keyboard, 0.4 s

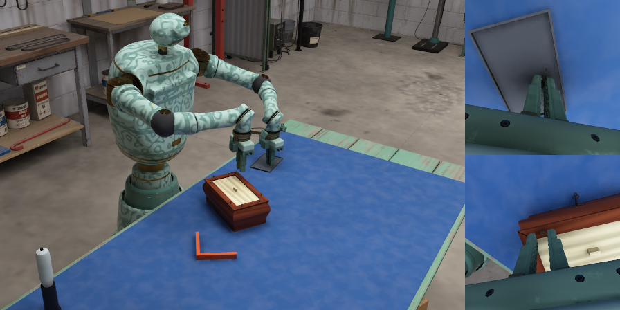R 53 951 1768, 0 100 0, 45 0 -89, 16. L 188 1069 2042, 0 100 0, 59 0 -81, 6. Base. Camera 1087, 1 45 89, 100 -2 0

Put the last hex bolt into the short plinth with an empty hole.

R> r16 L> a7 f2 w3 x1
